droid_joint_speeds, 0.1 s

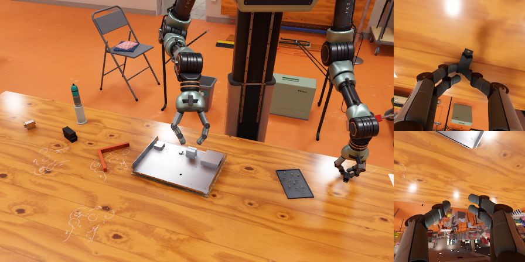R joints -24 21 123 12 -63 -77, 419 -301 252, 57 0 -82, 0 100 0, 33, tips 0 -26 145, 12 25 147, -12 25 147. L joints -2 5 68 -3 -75 76, 333 306 19, -15 14 -98, -27 -96 -9, 8, tips 0 18 145, 12 -10 147, -12 -4 145. Torso joints 932. Base. Camera 1203 -338 827, -82 6 -57, 6 100 2

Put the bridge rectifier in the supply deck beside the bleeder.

[-0.02, 0.03, 0.01, 0.01, 0.02, 0.02, 0.74, 0.000, 0.000, 0.000, 0.000, 0.000, 0.000, 0.000, 0.000, 0.000, -0.19, 0.03, 0.54, 0.03, -0.35, -0.01, 1.00, 0.000, 0.000, 0.000, 0.000, 0.000, 0.000, 0.000, 0.000, 0.000, 0.000, 0.000, 0.000, 0.00]
